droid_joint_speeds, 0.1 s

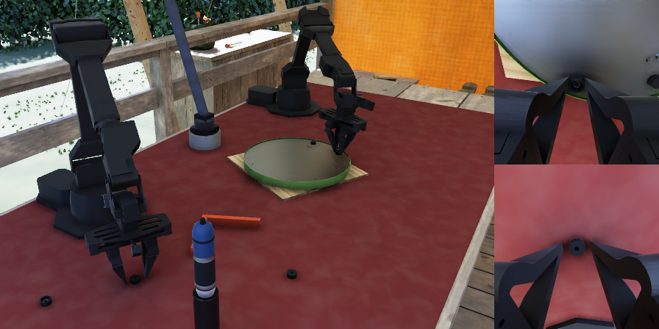R joints -28 0 134 0 45 0, 304 -601 15, 1 0 -100, -47 -88 0, 35. L joints 46 34 75 0 71 -65, 406 109 44, 0 0 -100, -93 36 0, 20. Camera 879 -1085 589, -50 75 -43, 83 55 0

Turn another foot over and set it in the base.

[-0.01, 0.01, 0.00, 0.03, 0.01, -0.01, 0.52, 0.00, 0.00, 0.00, 0.00, 0.00, 0.00, 0.73]
